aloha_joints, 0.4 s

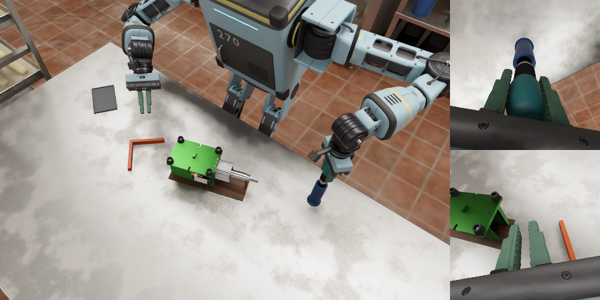R joints 38 51 -36 133 41 -51 16, 447 -139 201, 60 59 -54, 70 -71 0, 12. L joints 104 105 -97 132 83 -79 -17, 266 467 182, 0 -1 -100, -70 -72 1, 34. Torso joints 466. Base. Camera 914 551 1074, -47 -35 -81, -62 79 2
[1.807, 1.835, -1.695, 2.300, 1.451, -1.387, -0.298, 0.31, 0.666, 0.888, -0.635, 2.329, 0.723, -0.886, 0.274, 0.10, 0.466, 0.000, 0.000, 0.000]

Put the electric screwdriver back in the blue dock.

[1.832, 1.825, -1.763, 2.288, 1.414, -1.357, -0.296, 0.01, 0.667, 0.889, -0.634, 2.330, 0.724, -0.887, 0.275, 0.10, 0.466, 0.000, 0.000, 0.000]
